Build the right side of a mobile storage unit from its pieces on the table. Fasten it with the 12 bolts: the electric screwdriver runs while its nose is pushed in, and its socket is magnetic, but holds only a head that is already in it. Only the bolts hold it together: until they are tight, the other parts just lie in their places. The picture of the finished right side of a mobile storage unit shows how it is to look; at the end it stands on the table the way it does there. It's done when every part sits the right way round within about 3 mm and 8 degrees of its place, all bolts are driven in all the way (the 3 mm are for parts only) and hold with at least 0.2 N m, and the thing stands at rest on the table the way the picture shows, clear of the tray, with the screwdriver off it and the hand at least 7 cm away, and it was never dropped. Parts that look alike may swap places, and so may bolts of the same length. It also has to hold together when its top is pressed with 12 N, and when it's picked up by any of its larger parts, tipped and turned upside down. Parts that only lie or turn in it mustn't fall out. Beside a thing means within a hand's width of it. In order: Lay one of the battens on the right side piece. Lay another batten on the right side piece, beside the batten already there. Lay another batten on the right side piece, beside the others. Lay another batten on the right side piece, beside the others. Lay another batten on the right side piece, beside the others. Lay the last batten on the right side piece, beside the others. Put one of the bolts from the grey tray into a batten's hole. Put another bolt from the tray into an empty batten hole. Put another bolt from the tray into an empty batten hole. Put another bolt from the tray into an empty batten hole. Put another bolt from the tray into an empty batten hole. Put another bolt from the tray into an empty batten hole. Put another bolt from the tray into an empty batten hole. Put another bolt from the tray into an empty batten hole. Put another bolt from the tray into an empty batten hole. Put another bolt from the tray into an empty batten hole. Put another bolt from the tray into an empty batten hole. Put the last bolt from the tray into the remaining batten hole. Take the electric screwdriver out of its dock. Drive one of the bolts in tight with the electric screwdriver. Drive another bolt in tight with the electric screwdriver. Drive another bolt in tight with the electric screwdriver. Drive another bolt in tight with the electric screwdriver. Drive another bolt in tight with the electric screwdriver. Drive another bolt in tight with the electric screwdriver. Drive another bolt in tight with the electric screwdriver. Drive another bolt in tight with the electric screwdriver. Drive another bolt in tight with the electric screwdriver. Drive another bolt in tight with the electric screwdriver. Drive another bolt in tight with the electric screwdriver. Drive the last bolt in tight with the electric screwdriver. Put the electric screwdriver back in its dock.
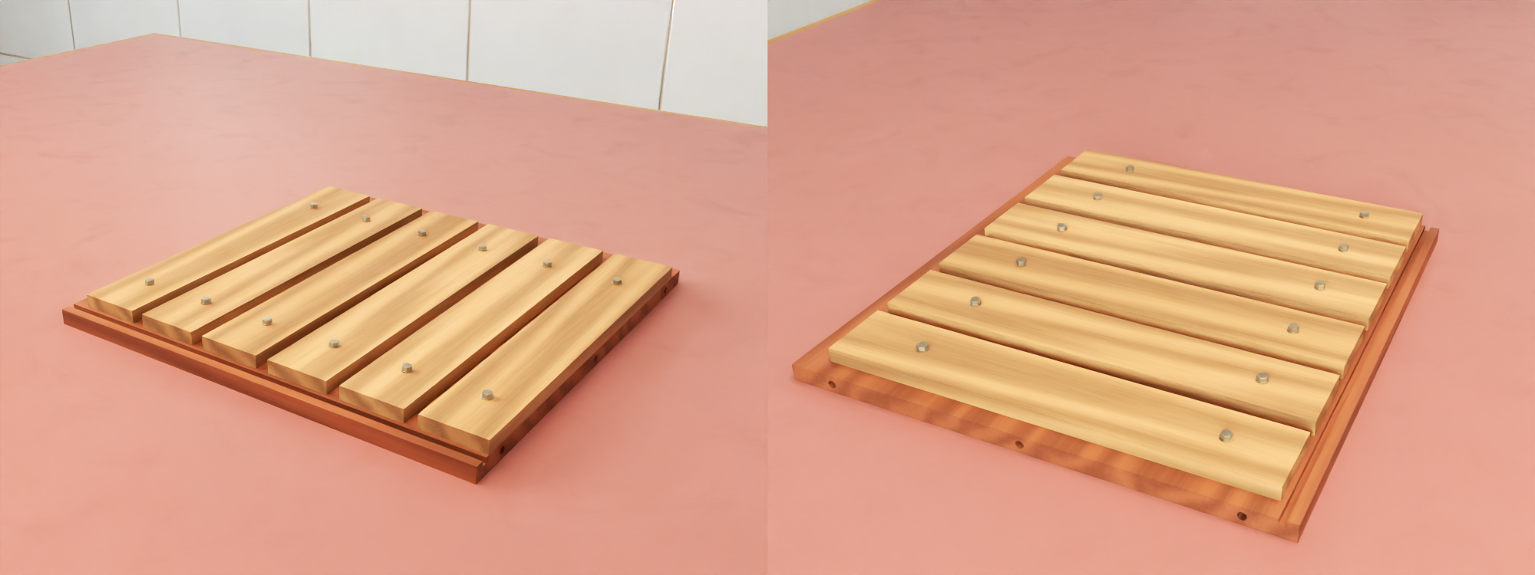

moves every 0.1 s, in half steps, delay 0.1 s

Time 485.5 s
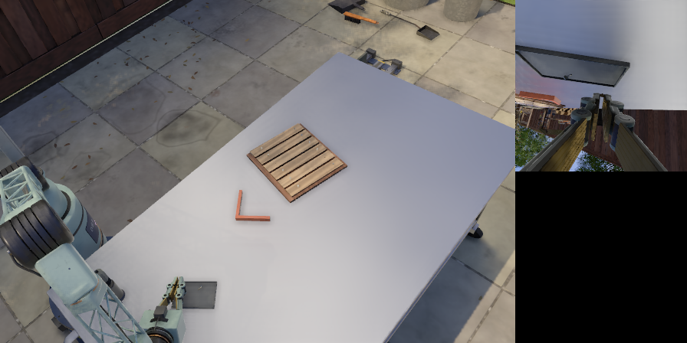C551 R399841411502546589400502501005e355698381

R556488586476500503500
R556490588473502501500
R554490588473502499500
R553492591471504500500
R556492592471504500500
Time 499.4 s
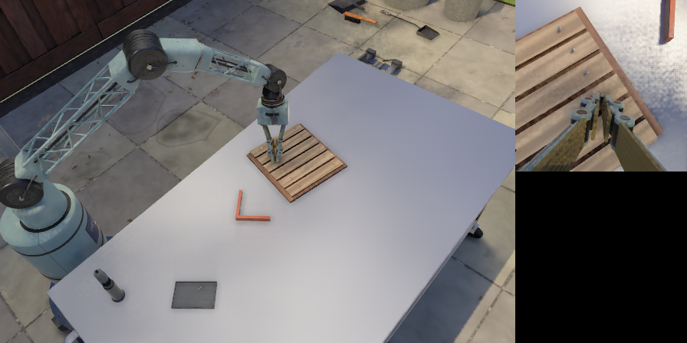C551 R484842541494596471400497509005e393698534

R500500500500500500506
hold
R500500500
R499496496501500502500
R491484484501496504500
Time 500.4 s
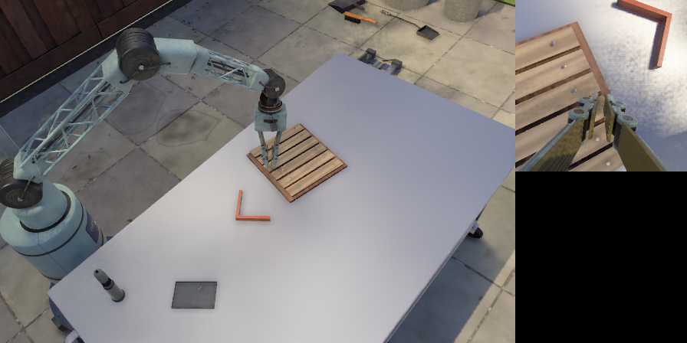C551 R477838529488596476401486494012e391691526

R468498424512472528500
R468500426512472528500
R465500429512472528500
R466502431512472528500
R468502432512472528500
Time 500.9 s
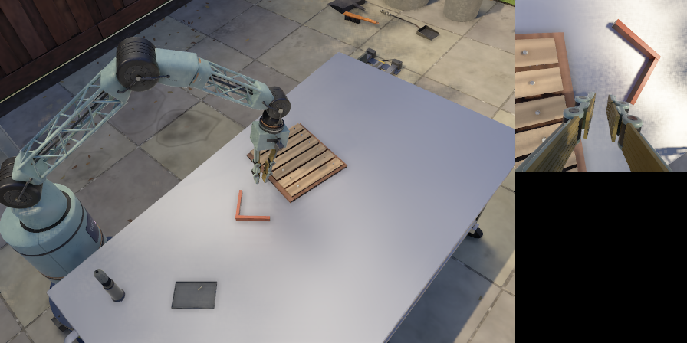C551 R469838511472594482412467466022e393689511

R471502434512470528500
R474502437512470526500
R474502439510472526500
R474500439510472526500
R474500439510472526500
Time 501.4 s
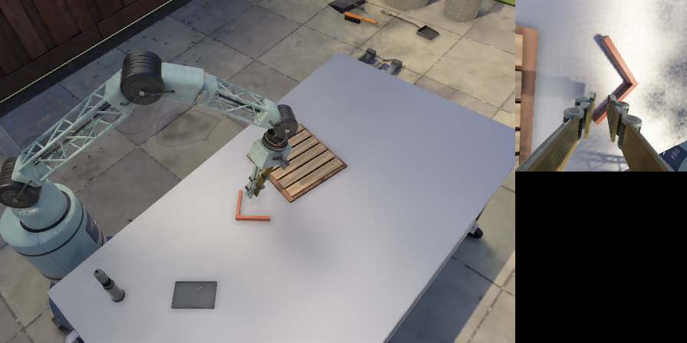C551 R461839495457588483433456441022e398694501

R470500440512470526500
R471502442512470526500
R471504442510470526500
R475506443510470526500
R475506443510470526500
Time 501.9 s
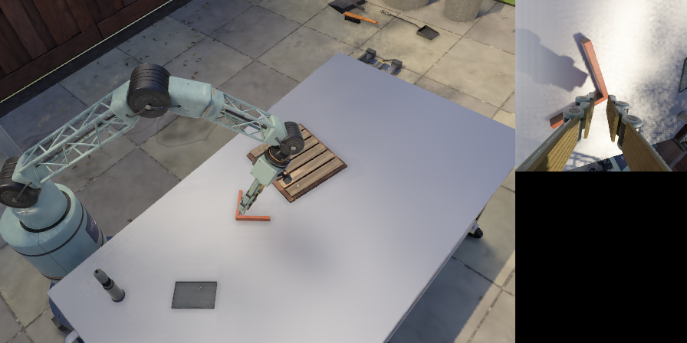C551 R454839480443580479461452421022e402700493

R475504441510470526500
R473504441510470526500
R472502439510470526500
R472502439510470526500
R474502439510470526500
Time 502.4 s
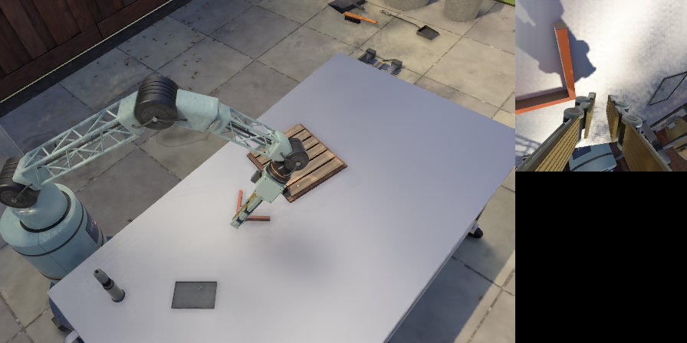C551 R446840465433569472494457410022e406707488

R474500437510470526500
R472498437509470524500
R471500435511470524500
R471504435511468524500
R471504434509468524500
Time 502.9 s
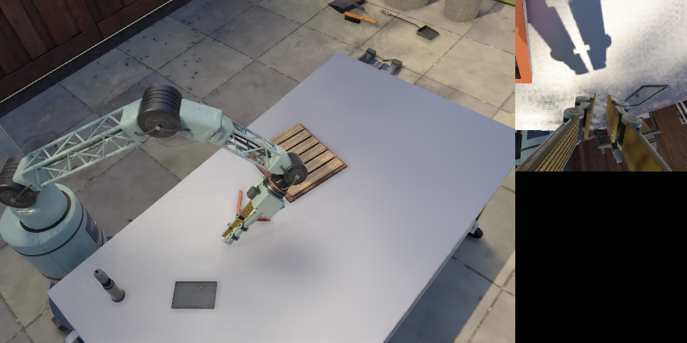C551 R438840449428558461526470408022e409711483

R469502436509468524500
R471504434509468524500
R470506432511470524500
R469508428511470524500
R469510430509472523500
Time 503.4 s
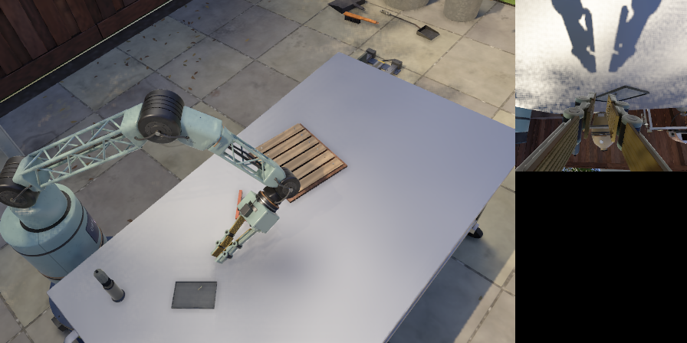C551 R430841432429547448554489416022e409712479

R475516441507474519500
R482520453506480513500
R490512474502488508500
hold
hold
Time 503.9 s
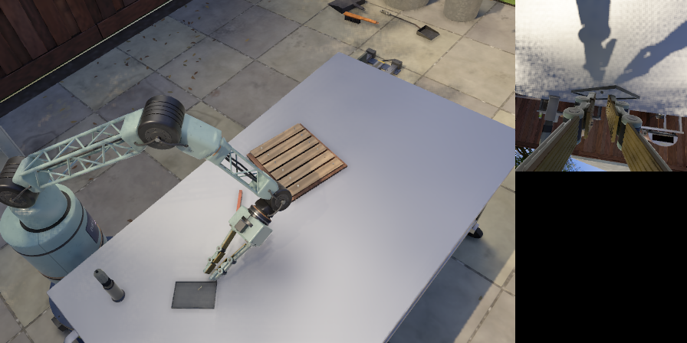C551 R424844420432541440567502426022e410714475

hold
hold
hold
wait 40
R498500499500500500490
R491500490
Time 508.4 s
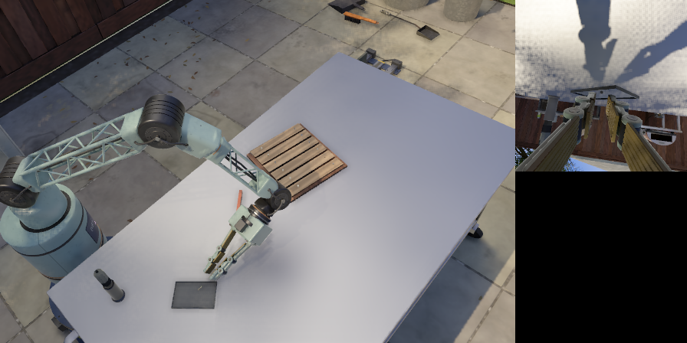C551 R424844420432541439567501426022e410714475

R480500483
R473504477
R471506477
R474506476
R477504477500498500500
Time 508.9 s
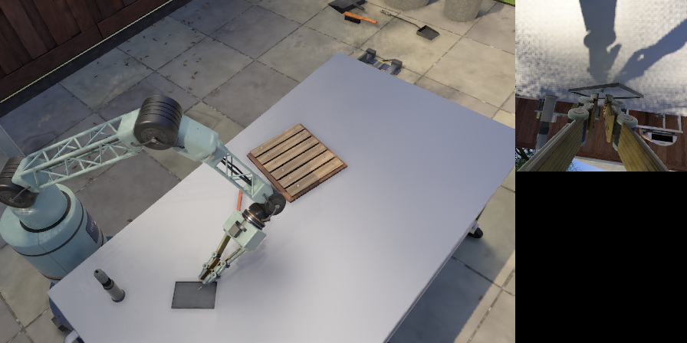C551 R418845415432541439567501426012e408712472

R482506482
R488508489
R494506493
hold
hold
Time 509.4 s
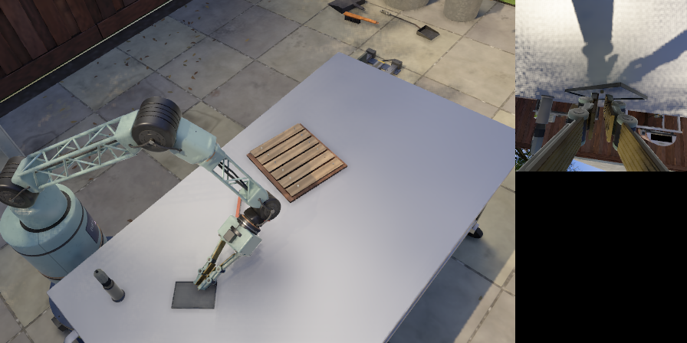C551 R415847412433541439568501427012e408711470

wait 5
R501504502
hold
R501506502
R501504502
R501508502
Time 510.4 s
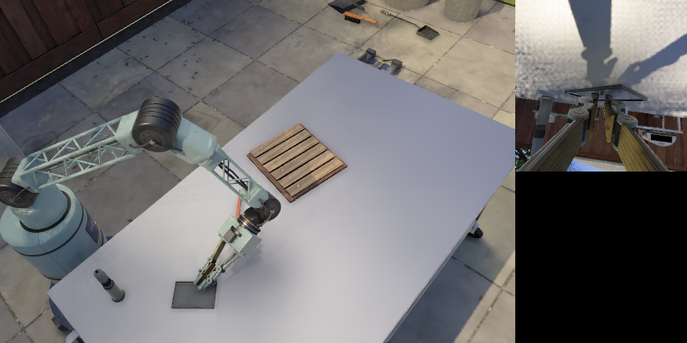C551 R415847412433541439568501427012e408711470

R500506500
R499506498
R500500500
hold
hold
R500500500
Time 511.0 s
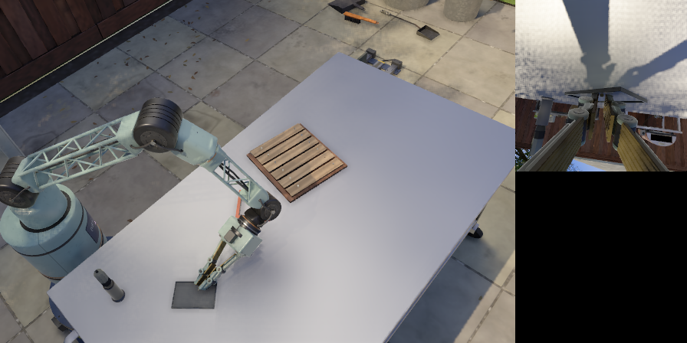C551 R415848412433541439568501427012e408712470

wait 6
R498502499500500500488
hold
hold
hold
hold
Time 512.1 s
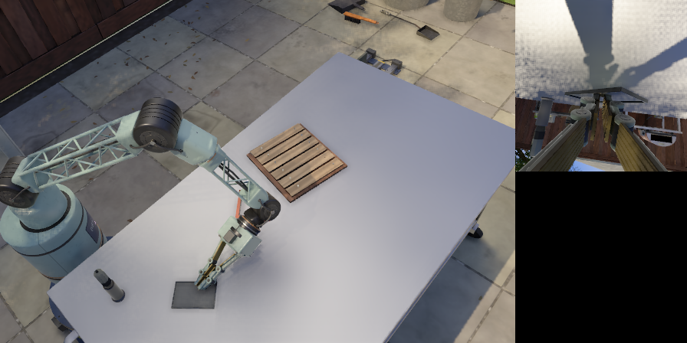C551 R415848412433541439568501427006e408712470

hold
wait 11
R503482503502500499500
R509462510503500497500
R525452530506500492500
R543458550509502489500
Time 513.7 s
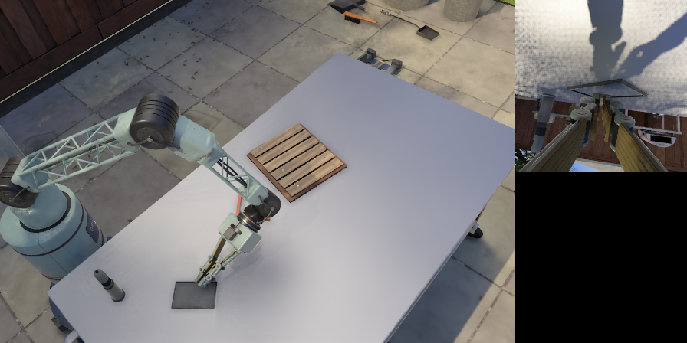C551 R416843413434543439568501427006e407709470

R561470568513502486500
R567482574515502485500
R570492578514500484500
R570498578516500483500
R571498580517500480500
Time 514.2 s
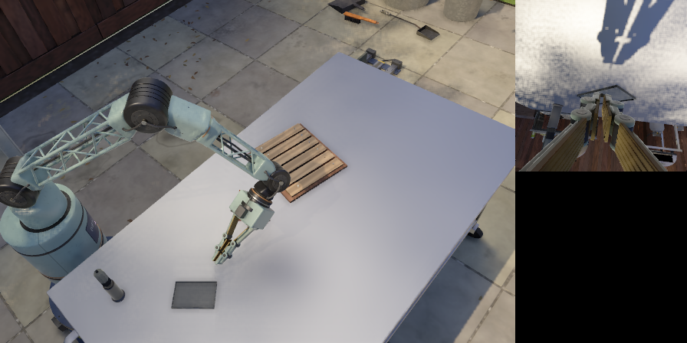C551 R433838432440557445568501427006e403701479

R573498581519500480500
R571498582521500477500
R569500580521500477500
R568500578523502477500
R570502578523502477500
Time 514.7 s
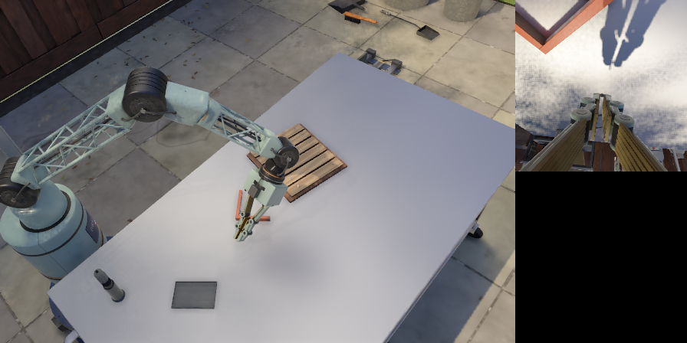C551 R451837453451574454568500427006e401698487

R570502578522500475500
R571500580522500475500
R571496580522500475500
R571498580524500474500
R573498581524500474500
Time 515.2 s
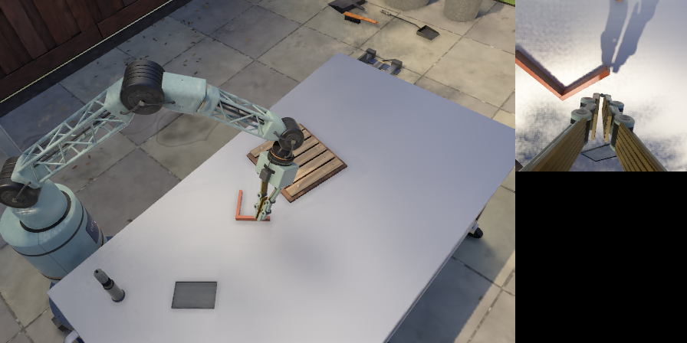C551 R470836473466589468568500427006e399695492

R575498580524500474500
R575500579524502474500
R572502577524502474500
R570504578524500474500
R569502580522500475500
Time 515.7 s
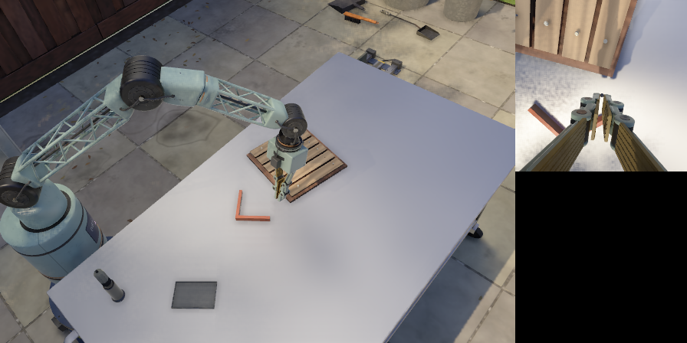C551 R489836494484598485568499426006e399694495

R569502582522500475500
R569502582522500475500
R573502581522500475500
R573502581520500476500
R573504581521500477500
